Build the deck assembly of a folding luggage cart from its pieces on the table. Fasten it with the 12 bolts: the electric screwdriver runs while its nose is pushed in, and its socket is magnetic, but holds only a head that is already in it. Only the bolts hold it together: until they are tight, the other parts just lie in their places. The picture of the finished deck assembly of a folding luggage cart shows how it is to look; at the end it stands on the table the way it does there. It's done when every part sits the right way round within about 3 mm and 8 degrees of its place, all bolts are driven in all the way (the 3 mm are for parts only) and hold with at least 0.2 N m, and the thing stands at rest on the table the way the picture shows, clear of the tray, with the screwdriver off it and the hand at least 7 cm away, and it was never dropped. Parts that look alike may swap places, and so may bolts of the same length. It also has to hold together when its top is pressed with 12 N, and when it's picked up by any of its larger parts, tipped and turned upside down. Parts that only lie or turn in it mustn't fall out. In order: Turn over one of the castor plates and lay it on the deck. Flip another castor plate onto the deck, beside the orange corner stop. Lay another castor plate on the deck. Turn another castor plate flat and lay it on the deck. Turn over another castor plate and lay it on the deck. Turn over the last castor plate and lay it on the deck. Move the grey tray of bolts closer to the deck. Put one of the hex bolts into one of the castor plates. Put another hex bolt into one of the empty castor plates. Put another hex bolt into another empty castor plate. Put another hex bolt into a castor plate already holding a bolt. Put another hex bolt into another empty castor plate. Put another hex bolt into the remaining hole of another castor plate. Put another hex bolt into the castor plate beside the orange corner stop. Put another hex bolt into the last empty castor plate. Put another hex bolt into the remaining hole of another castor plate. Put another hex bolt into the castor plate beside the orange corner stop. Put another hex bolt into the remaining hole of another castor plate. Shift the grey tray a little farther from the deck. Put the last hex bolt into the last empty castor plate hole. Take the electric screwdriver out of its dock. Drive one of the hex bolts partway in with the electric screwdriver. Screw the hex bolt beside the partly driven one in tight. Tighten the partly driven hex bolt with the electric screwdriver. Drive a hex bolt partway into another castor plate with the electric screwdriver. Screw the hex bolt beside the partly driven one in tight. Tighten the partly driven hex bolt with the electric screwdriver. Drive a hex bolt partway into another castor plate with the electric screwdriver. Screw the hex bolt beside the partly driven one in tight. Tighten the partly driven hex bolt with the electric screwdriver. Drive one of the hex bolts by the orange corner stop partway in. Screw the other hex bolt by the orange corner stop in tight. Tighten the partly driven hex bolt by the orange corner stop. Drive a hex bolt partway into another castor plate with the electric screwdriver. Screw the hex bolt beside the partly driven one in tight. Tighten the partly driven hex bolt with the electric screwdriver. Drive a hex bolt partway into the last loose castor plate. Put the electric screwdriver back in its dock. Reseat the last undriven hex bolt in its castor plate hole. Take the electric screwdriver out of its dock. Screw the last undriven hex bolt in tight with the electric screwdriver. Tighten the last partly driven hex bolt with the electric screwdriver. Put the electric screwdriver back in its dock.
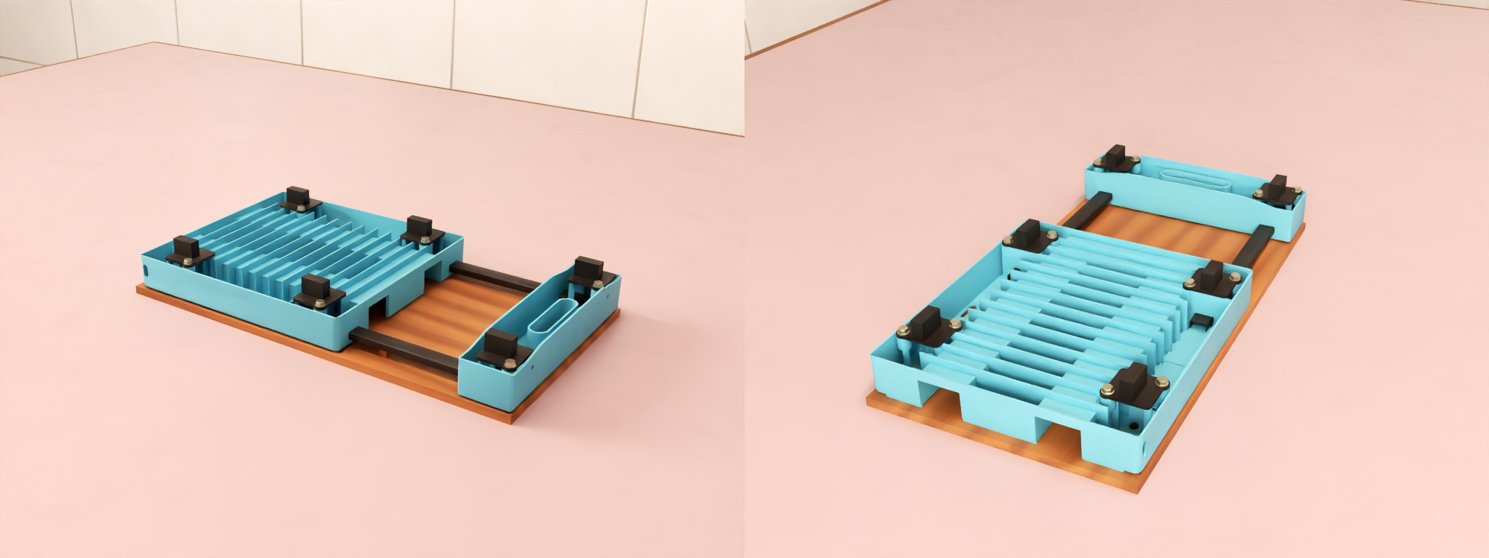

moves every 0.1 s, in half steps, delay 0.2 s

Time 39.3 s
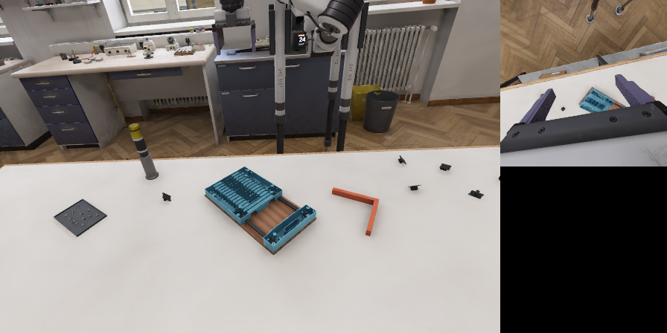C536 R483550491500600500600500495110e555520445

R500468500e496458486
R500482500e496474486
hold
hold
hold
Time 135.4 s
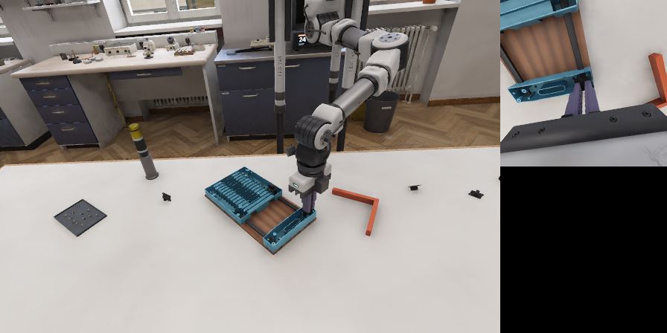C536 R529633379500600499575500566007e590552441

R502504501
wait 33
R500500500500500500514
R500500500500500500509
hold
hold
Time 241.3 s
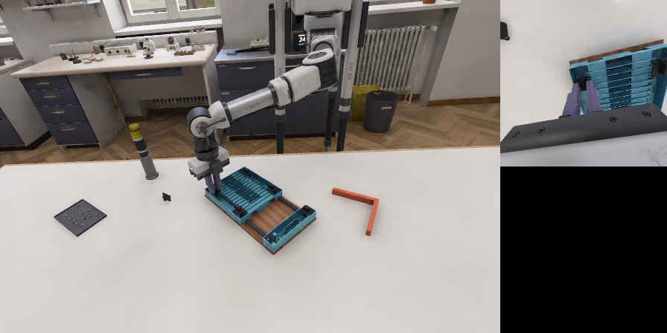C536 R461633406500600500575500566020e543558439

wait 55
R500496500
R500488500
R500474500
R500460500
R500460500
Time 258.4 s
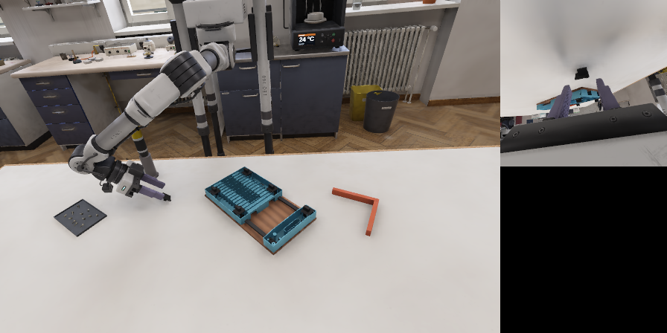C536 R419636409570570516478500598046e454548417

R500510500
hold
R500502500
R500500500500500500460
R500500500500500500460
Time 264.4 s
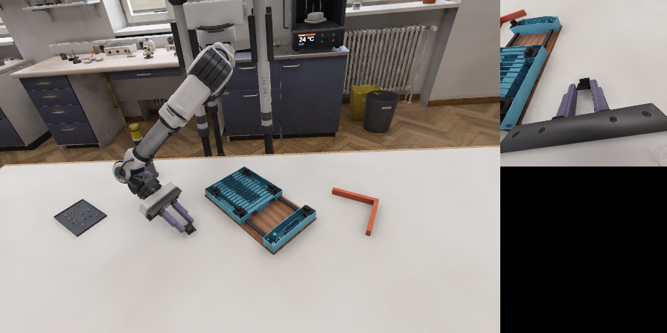C536 R444639375569557455446499416026e471546416

hold
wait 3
R504504498502500501520
hold
hold
hold
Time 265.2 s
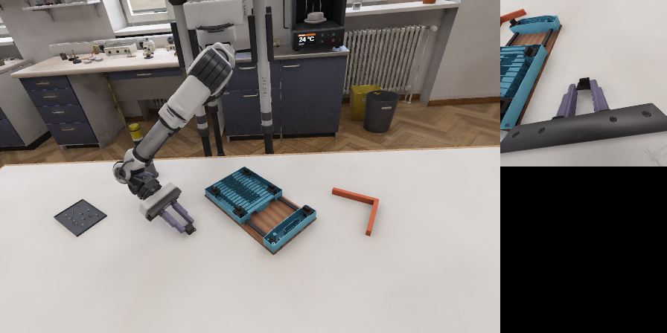C536 R444639375569558456446499416026e471546416

hold
hold
hold
hold
hold
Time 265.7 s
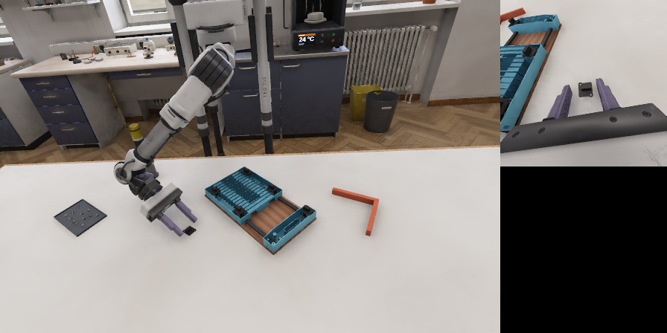C536 R445640375569558456446500416046e471547416

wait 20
R500496500
R499486502
R499472502503500500476
R500460500506504500500
R500460500518512500500
R500474500539524504500
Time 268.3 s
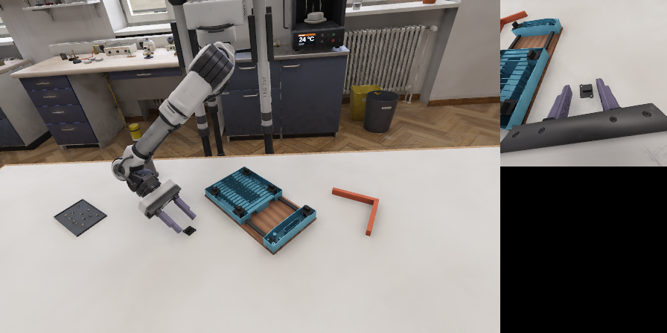C536 R445634375568559456445501416046e473543417

R502488501552534507500e559476510
R500494500553542508500e572496511
R500498500552546510500
R500500500551548511500
R500498500548548511500
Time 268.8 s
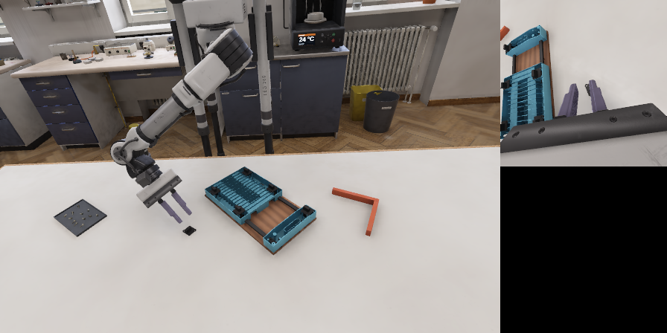C536 R445631375552578466422528444022e487537420

R500500500545550514500
R500502500541554516500
R502504501539556519500
R500504503535556521500
R500502500532558521500
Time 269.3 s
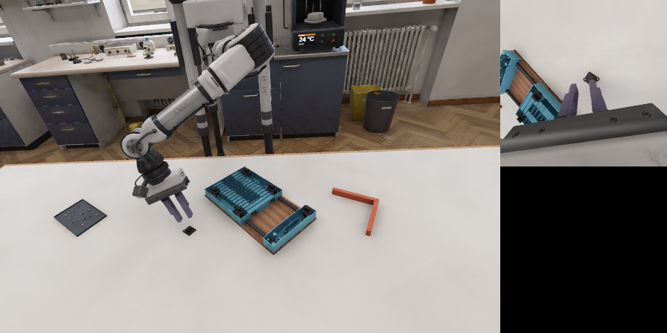C536 R445631375528594482404528499022e500537424

R500502500528556523500
R502502501523550522500
R502502501517540520500
R500502500511528515500
R500502500506518508500
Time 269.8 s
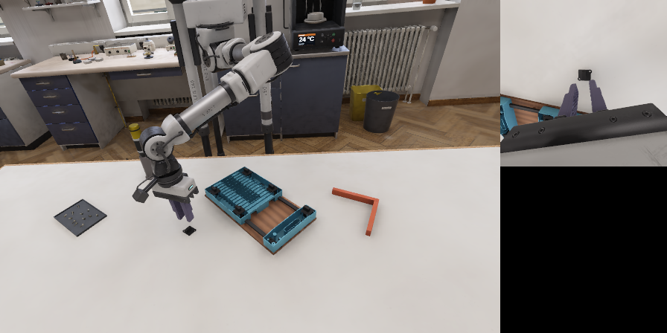C536 R445631376504600498412504547022e511543428

hold
hold
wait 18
R500502500500502500500
R500508500500506500500
R501518498500508500500
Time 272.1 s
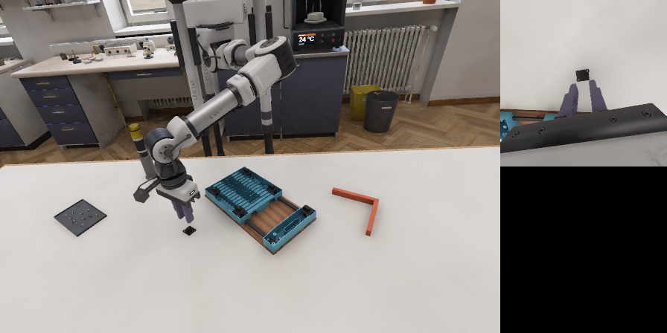C536 R445631376500600500416500554022e512545429

R503530497500510500500
R501538498500510500500
R500536500
R498528499
R500518497
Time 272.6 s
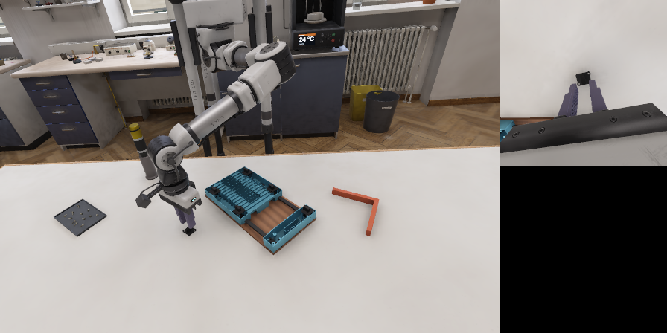C536 R445638375500600501420500560022e512549428

R500510500
hold
R500502500
R500500500500500500478
R500500500
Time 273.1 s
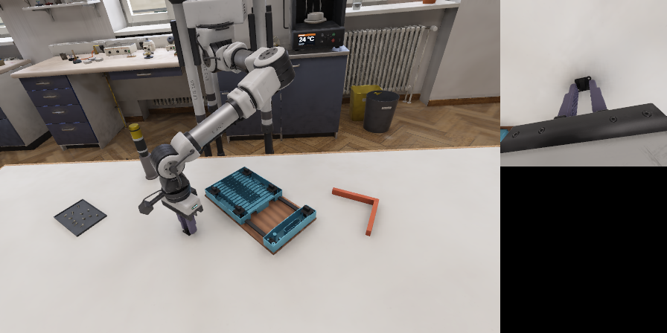C536 R445642375500600500420500560022e511551427

hold
hold
hold
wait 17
R500494500
R500484500
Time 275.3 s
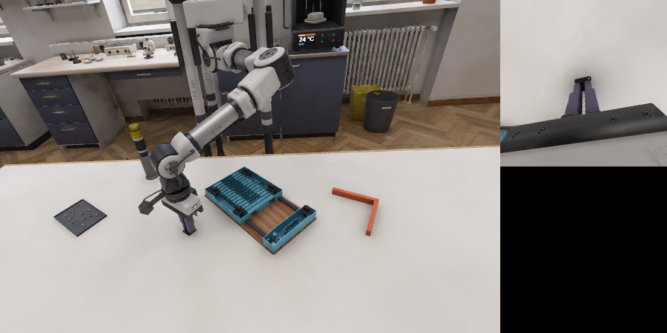C536 R445642375500600500420500560007e511551427

R506466500500502500500
R515452497500506500500
R532446490500522500500
R548448486500546500500
R562458482500562500500
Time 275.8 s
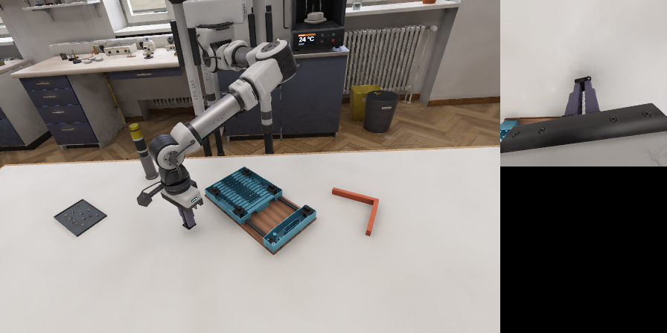C536 R448632374500600500425500566007e514546430

R568470478500566500500
R572480477500568500500
R575488476500568500500
R576494478501568498500
R577498476501568498500
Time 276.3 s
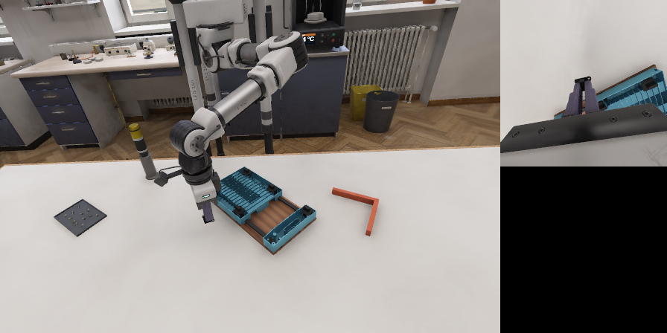C536 R466625369500600500475500597007e523544436

R580500476500570500500
R580502476500570500500
R580506476498568499500
R580510476498568499500
R576512478500564500500
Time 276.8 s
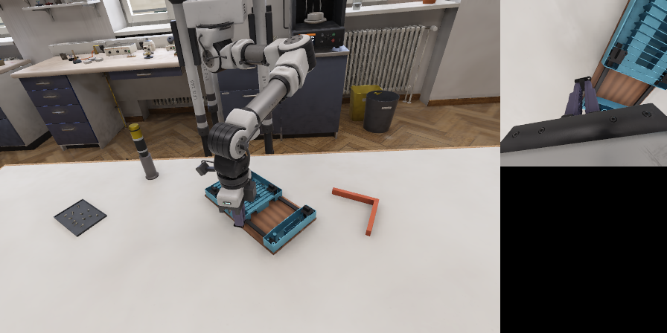C536 R487625362500600500537500593007e529548441

R568512478500556500500
R553512484498542499500
R535510490500528497500
R518504494501516498500
R507502498500506500500
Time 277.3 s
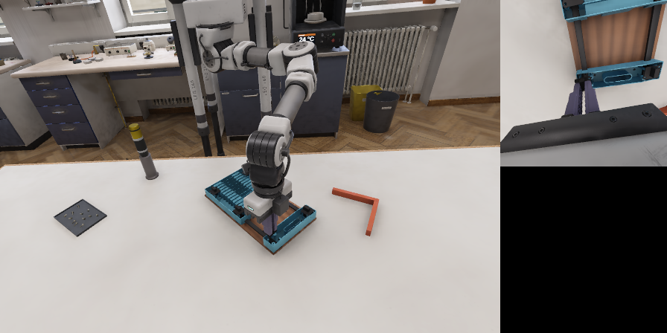C536 R503628358500600500573500568007e531552442

hold
R500500500
hold
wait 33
R498506499
R497514500498500499500
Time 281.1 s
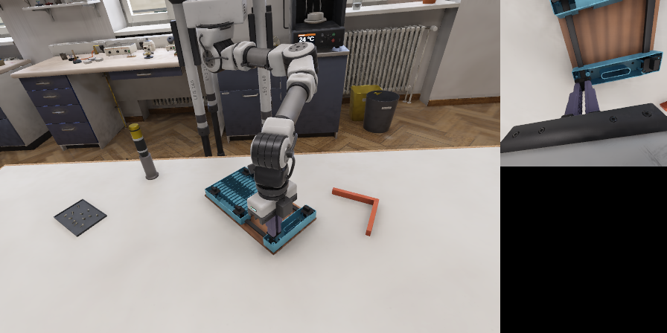C536 R504628357500600500575500566007e531552442

R497522500
R499522502
R500516500
R500508500
R500504500
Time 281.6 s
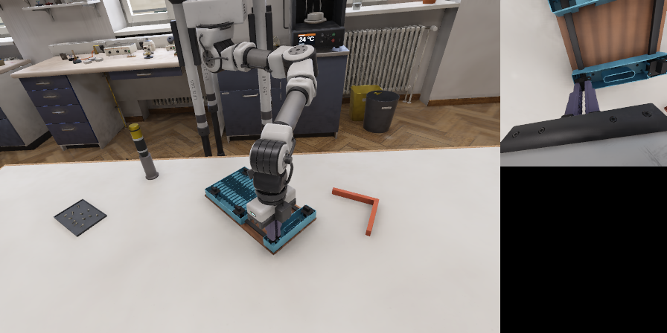C536 R504633357501600499575500566007e530554442

R500504500
hold
hold
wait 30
R500500500500502500515
R500500500500502500509
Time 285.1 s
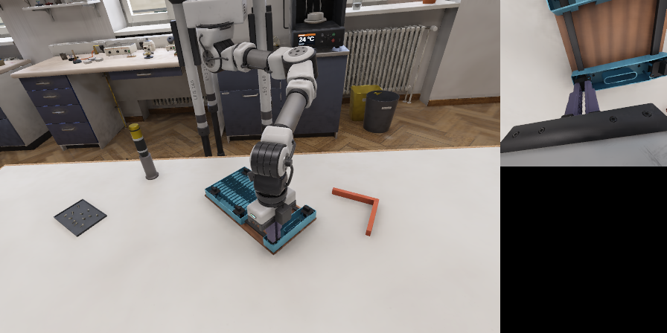C536 R504633357501600499575500566007e530555442

R500500500500500500500
hold
hold
hold
hold
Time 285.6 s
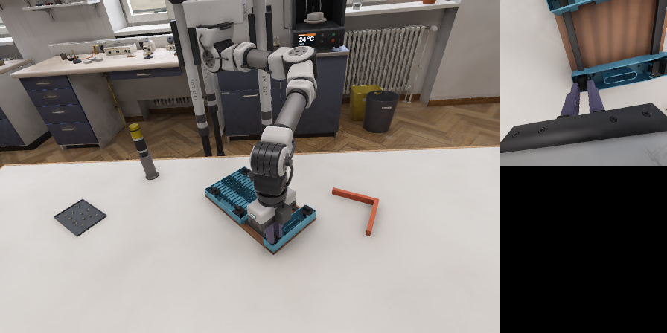C536 R504633357501600499575500566016e530555442

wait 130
R500494500
R500484500
R500470500
R500462500
R500464500
R500472500
R500486500
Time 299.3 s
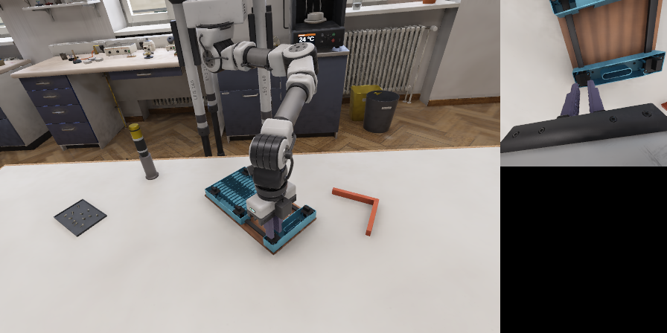C536 R504627357501600499575500566016e531551442

hold
hold
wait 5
B502496500
B505489500
B509480500
